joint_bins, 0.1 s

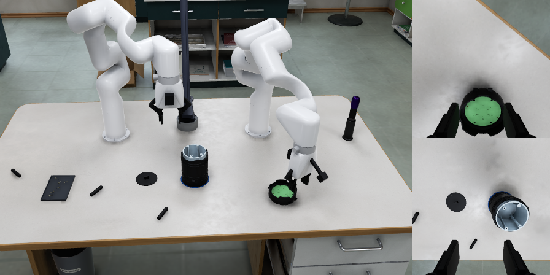R joints 64 -12 -23 119 -5 72 -137, 387 -66 285, 0 0 -100, 0 100 0, 58. L joints 41 27 -52 113 27 53 -170, 577 386 113, 0 0 -100, 57 -82 0, 58. Camera 1772 -24 1119, -83 5 -56, 6 100 0

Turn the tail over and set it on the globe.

128 128 128 128 128 128 128 166 127 130 130 128 129 127 127 166
